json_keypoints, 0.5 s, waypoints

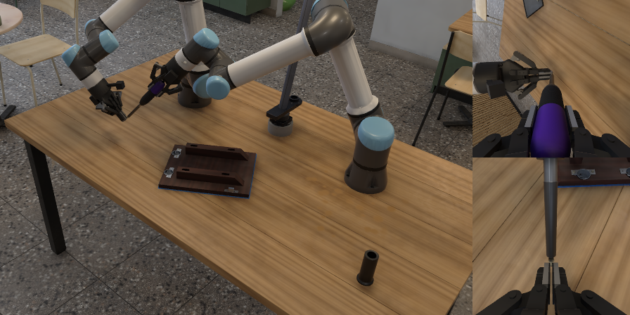R 466 -414 863, -29 50 -82, 87 50 0, 2. L 391 -287 995, 34 -57 -74, -37 65 -67, 31. Camera 1465 943 1866, -63 -50 -59, -64 77 4
{"right": {"points": [500.2, -474.2, 961.5, 456.2, -419.8, 863.4, 475.2, -408.8, 863.4]}, "left": {"points": [350.0, -218.5, 1084.0, 381.8, -270.7, 977.6, 400.7, -303.7, 1011.7]}}

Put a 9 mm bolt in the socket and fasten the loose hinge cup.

{"right": {"points": [498.3, -472.4, 965.6, 455.3, -417.5, 867.4, 472.7, -407.5, 867.5]}, "left": {"points": [349.6, -218.0, 1084.4, 383.4, -273.6, 981.5, 398.6, -300.1, 1009.2]}}
